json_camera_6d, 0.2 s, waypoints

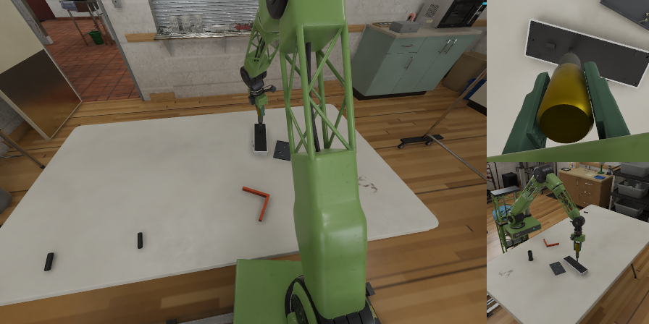R 95 -265 994, 22 50 84, 45 71 -54, 34. Base. Head 2 48. Camera 747, 0 -67 -74
{"arm": {"position": [0.095, -0.265, 0.994], "rotation": [0.868, -0.491, 0.069, 0.446, 0.714, -0.539], "gripper": 0.034}, "base": [0.000, 0.000, 0.000], "head": [0.033, 0.836]}

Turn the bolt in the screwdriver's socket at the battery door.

{"arm": {"position": [0.105, -0.258, 0.991], "rotation": [0.887, -0.452, 0.090, 0.437, 0.762, -0.477], "gripper": 0.000}, "base": [0.000, 0.000, -0.001], "head": [0.034, 0.836]}
